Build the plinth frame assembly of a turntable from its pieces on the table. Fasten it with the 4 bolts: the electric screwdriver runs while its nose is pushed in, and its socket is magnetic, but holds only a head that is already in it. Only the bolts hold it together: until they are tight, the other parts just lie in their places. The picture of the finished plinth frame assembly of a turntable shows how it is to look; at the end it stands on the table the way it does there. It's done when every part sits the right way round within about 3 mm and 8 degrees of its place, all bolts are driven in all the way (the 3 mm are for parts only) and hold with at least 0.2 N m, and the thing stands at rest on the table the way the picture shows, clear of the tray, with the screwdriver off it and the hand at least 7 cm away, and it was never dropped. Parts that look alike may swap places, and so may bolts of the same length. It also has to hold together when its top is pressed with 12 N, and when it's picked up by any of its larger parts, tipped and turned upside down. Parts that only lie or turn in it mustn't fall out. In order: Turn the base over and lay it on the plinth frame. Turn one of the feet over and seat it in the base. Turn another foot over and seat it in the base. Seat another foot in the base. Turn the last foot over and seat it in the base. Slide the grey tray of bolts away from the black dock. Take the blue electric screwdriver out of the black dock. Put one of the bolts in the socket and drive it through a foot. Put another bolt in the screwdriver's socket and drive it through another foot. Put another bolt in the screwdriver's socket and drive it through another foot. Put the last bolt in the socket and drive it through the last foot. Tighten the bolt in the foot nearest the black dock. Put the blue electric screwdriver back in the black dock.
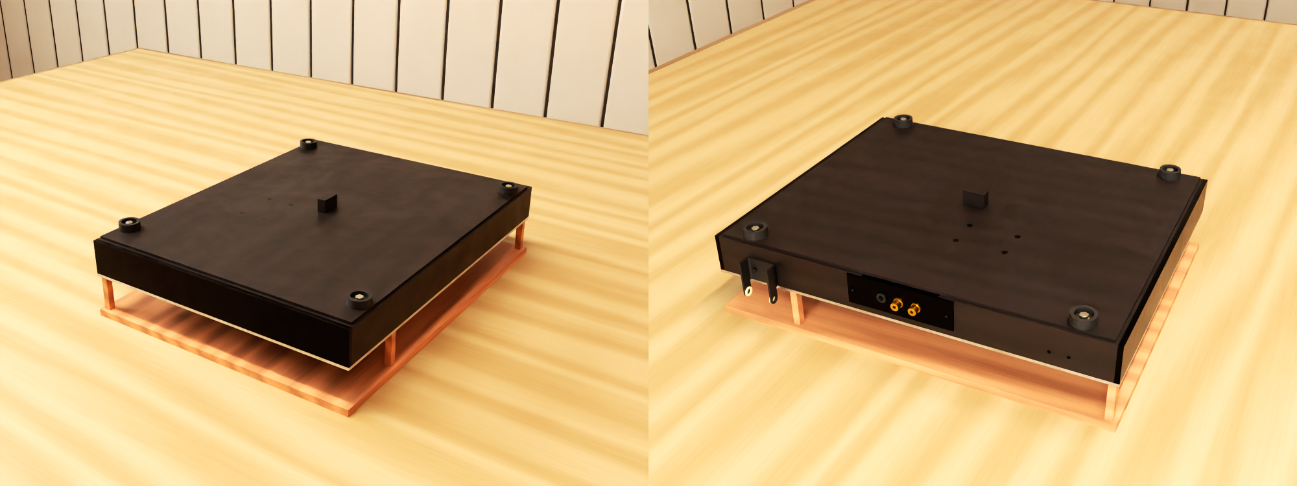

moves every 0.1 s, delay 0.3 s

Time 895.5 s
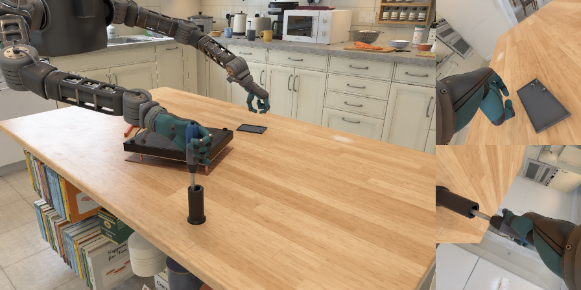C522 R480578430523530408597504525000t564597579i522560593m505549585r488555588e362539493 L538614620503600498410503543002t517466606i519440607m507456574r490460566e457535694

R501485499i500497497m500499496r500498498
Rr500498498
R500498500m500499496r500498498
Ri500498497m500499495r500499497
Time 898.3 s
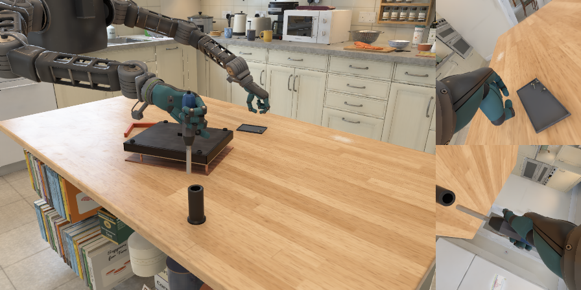C522 R480563430523531408597504525000t564597578i522547588m506538576r488543577e359531489 L538614620503600498410503543002t517466606i519440607m507456574r490460566e457535694

Rm499501495r500500497
R500499500501500500500i500498495r500500497
Rm500501495r500500497
Rm500501495r500500497
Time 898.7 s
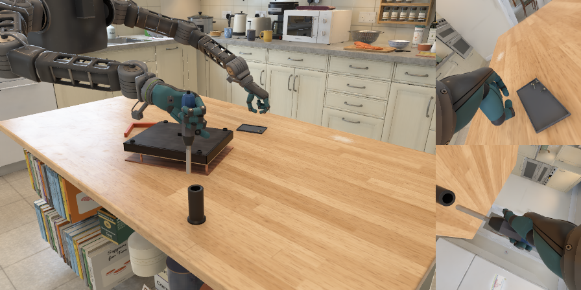C522 R480563430523531408597504525000t564597578i521546587m506537574r488542576e359531489 L538614620503600498410503543002t517466606i519440607m507456574r490460566e457535694

Rm500501495r500500497
Ri500499495m500501495r500500497
Rm500501495r500500497
Ri500499495m500501495r500500497
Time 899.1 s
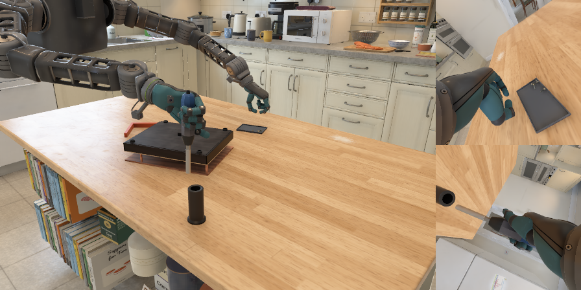C522 R480562430523531408597504525000t563597578i521544586m505536573r489541575e359531489 L538614620503600498410503543002t517466606i519440607m507456574r490460566e457535694

Rr500500497
Ri500499495m500501495r500500496
hold
Ri500499495m499501495
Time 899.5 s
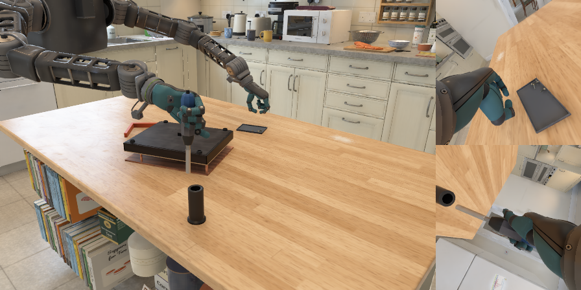C522 R480562430523531408597504525000t563597578i521543586m506535572r489540574e359531489 L538614620503600498410503543002t517466606i519440607m507456574r490460566e457535694

Rm499501495r500500496
Ri500499495
Rm500501495
Ri500499495m500501495r500500496
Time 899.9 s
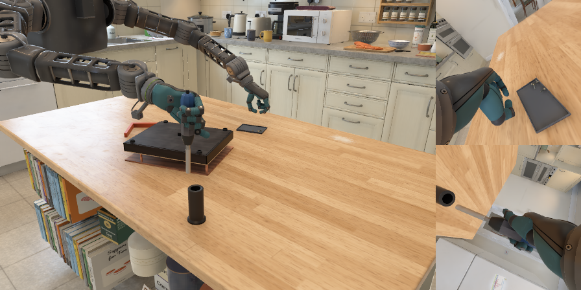C522 R480562430523531408597504525000t563597578i521543585m506534571r489539574e359531489 L538614620503600498410503543002t517466606i519440607m507456574r490460566e457535694

hold
Rm500501495
Ri500499495
Rm499501495r500500496
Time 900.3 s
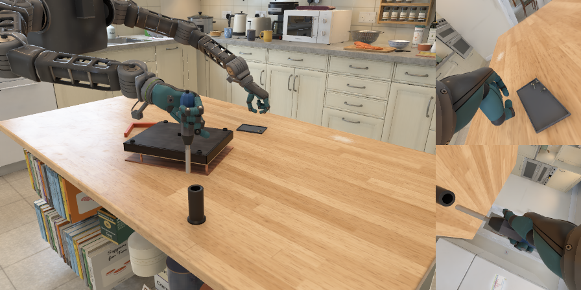C522 R480562430523531408597504525000t563597579i521542584m506534570r489538573e359531489 L538614620503600498410503543002t517466606i519440607m507456574r490460566e457535694

hold
Ri500499495m499501495
Rm500502495
Rr500500496
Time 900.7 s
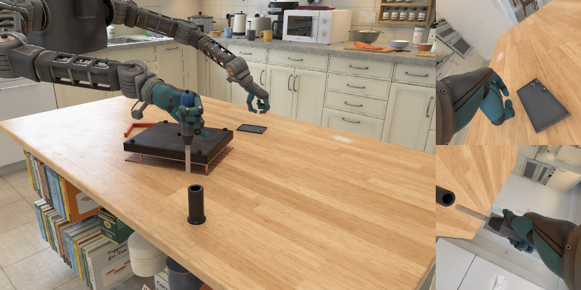C522 R480562430523531408597504525000t563597579i521541584m506533569r489537572e359531489 L538614620503600498410503543002t517466606i519440607m507456574r490460566e457535694

Ri500499495m500502495
hold
hold
Rm499502495r499501496
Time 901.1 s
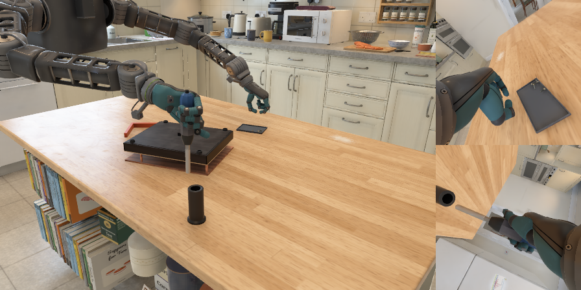C522 R480562430523531408597504525000t563597579i521540583m506533569r489536571e359531489 L538614620503600498410503543002t517466606i519440607m507456574r490460566e457535694

hold
Ri500499495
Rm500502495
hold
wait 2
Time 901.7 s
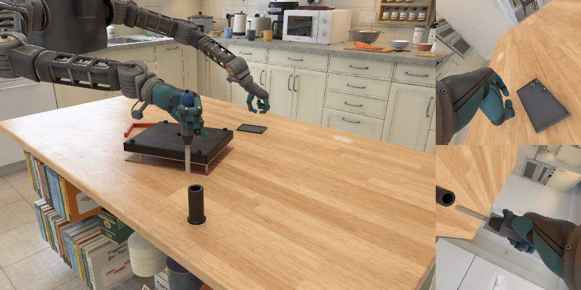C522 R480562430523531408597504525000t563597579i521540583m505532568r488536571e359531489 L538614620503600498410503543002t517466606i519440607m507456574r490460566e457535694

Rm499502495
hold
Rr500501496
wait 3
Rm500502495
hold
hold
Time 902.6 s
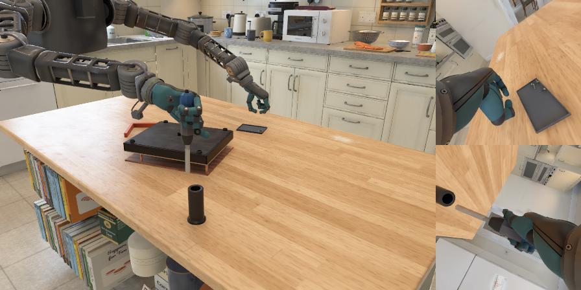C522 R480562430523531408597504525000t563597579i521539583m506532568r489536570e359531489 L538614620503600498410503543002t517466606i519440607m507456574r490460566e457535694

hold
hold
Rr500501496
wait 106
L499501496500499500500
L496503491499498501500
L493506481496496502500
L491510473494494503500
L490513470493494504500
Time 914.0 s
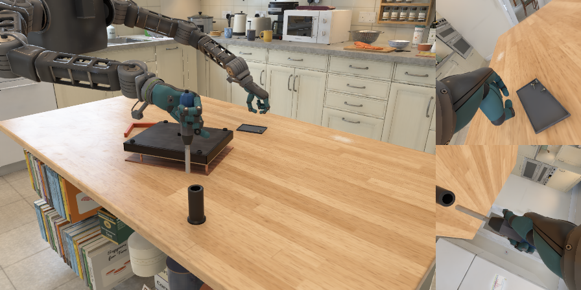C522 R480562430523531408597504525000t563597579i521539582m506532568r489535570e359531489 L538614620503600498410503543002t517466606i519440607m507456574r490460566e457535694

L490515472494494504500
L492513480496496503500
L495510489498497501500
L498505495
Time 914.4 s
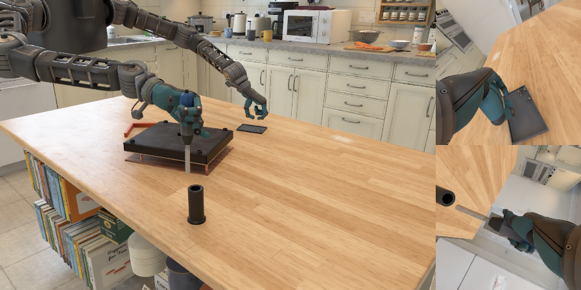C522 R480562430523531408597504525000t563597579i521539582m506532568r489535570e359531489 L535617610499600491407502536002t517466606i519440607m507456574r490460566e457539688

L500503498499500500500
hold
hold
hold
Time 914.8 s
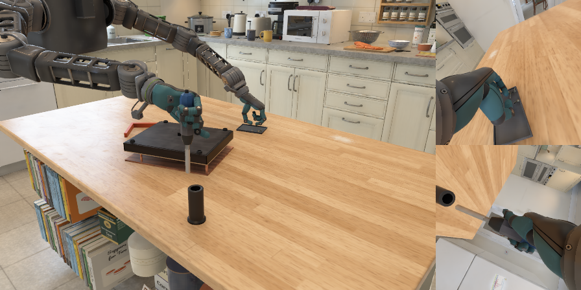C522 R480562430523531408597504525000t563597579i521539582m506532568r489535570e359531489 L532622604497599487405501532002t517466606i519440607m507456574r490460566e456542684

hold
hold
hold
hold
L500500500
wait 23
L500500499500499500500
hold
L500501498500498500500
L500503499500496500500
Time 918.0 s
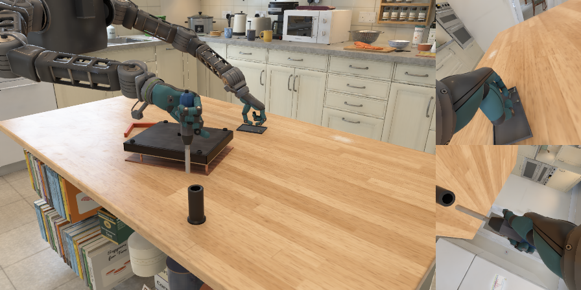C522 R480562430523531408597504525000t563597579i521539582m506532568r489535570e359531489 L532622604497599487405501532002t517466606i519440607m507456574r490460566e456542684

L499504498500495501500
L499504497500495501500e501499493
L500504496500495500500
L501504496500495500500
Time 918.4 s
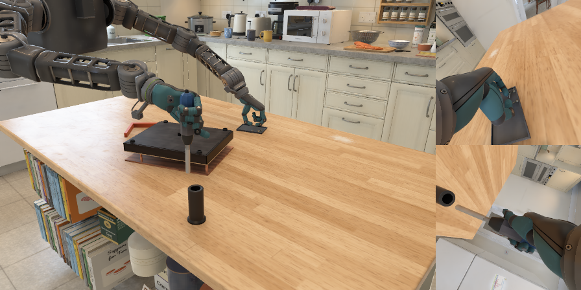C522 R480562430523531408597504525000t563597579i521539582m506532567r489535570e359531489 L532623604497599486404501528002t517466606i519440607m507456574r490460566e456543683

L500506497501496501500
R500500500 L500505497501497501500
L500504497500498500500
L500504499500498500500
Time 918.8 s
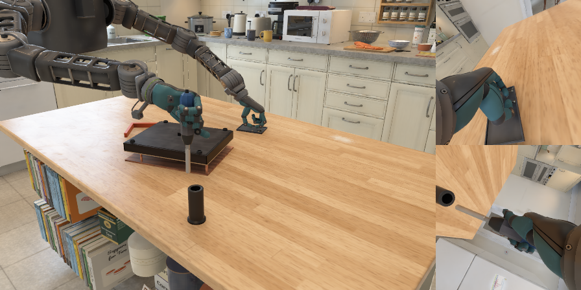C522 R480562430523531408597504525000t563597579i521539582m506532567r489535570e359530489 L532625603497599486402500521002t517466606i519440607m507456574r490460566e456543681

L500504501
L500503500
L500503500
L500500500
